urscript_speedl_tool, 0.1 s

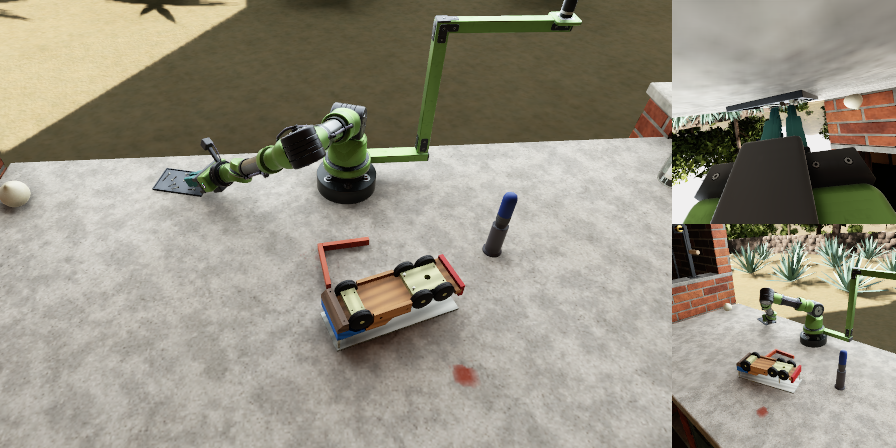R -402 897 1051, -76 50 42, -48 0 -88, 11. Camera 1685, 0 71 70, 100 -1 0

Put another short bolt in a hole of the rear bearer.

speedl(in_tool([0.021, -0.002, 0.015, 0.00, 0.00, 0.00]), a=5)
rq_move(225)
